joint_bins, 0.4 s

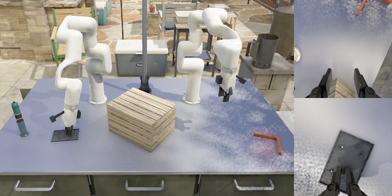R joints -15 4 -1 151 -37 17 -100, 438 -436 41, 13 -22 -97, -87 -50 0, 11. L joints 1 -24 -15 136 -7 67 -91, 401 431 249, 0 0 -100, 98 17 0, 50. Camera 1581 5 976, -85 1 -53, 1 100 0

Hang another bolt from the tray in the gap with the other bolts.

129 134 125 127 117 123 138 32 128 128 128 128 128 128 128 144
